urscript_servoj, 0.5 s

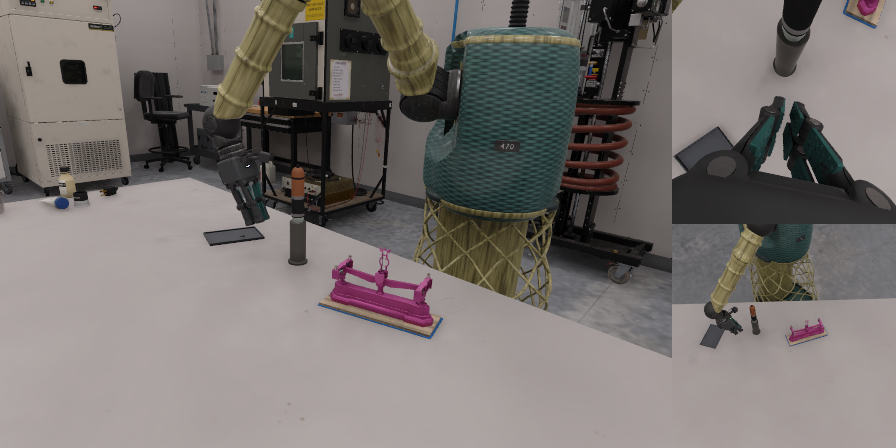R joints 132 14 -52 119 -121 56 0, 442 -578 105, 5 37 -93, 98 -18 -1, 10. Torso joints 605. Camera 1378 -160 429, -92 -22 -32, -24 97 3
servoj([2.2985, 0.2442, -0.9057, 2.0738, -2.1190, 0.9766, -0.0049])
rq_move(231)
set_torso([0.605])

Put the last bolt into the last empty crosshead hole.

servoj([2.2819, 0.3958, -0.9747, 2.0835, -2.1107, 0.8605, -0.1983])
